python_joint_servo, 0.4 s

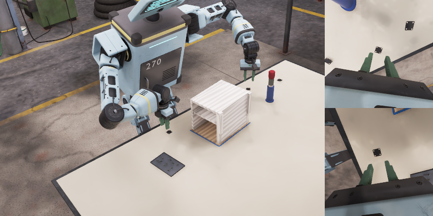R joints 75 34 -102 134 -129 88 11, 235 -112 63, 0 0 -100, 100 3 0, 34. L joints 113 104 -128 118 -108 64 -25, 237 520 77, -3 0 -100, -69 -72 2, 34. Torso joints 478. Base. Camera 1563 -951 1272, -69 44 -57, 59 80 -10
right.servo_j([1.310, 0.600, -1.773, 2.331, -2.253, 1.535, 0.195])
right.gripper.move(0.034)
left.servo_j([1.975, 1.819, -2.242, 2.067, -1.881, 1.116, -0.438])
left.gripper.move(0.034)
torso.move(0.478)
base.move(0.000, 0.000, 0.000)

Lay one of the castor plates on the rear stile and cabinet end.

right.servo_j([1.312, 0.600, -1.770, 2.334, -2.252, 1.540, 0.196])
left.servo_j([1.814, 1.797, -2.243, 1.983, -1.892, 0.926, -0.544])
